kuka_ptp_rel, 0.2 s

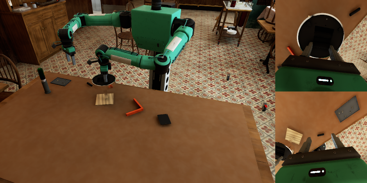R joints 80 72 -80 103 -93 91 -132, 541 -456 250, 0 0 -100, -30 -96 0, 72. L joints 73 0 -78 79 79 -94 22, 535 -147 201, -12 -9 -99, -81 -56 15, 59. Torso joints 675. Base. Camera 1378 573 864, -71 -39 -59, -48 88 0

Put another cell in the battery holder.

R: PTP_REL {A1 -0.23, A2 0.01, A3 -0.12, A4 -0.01, A5 -0.14, A6 -0.32, A7 -0.02}
L: PTP_REL {A1 1.07, A2 -0.50, A3 -2.46, A4 0.84, A5 -1.89, A6 0.48, A7 1.70}
L: GRIP(49.0)
SET_torso({t1 2.6})
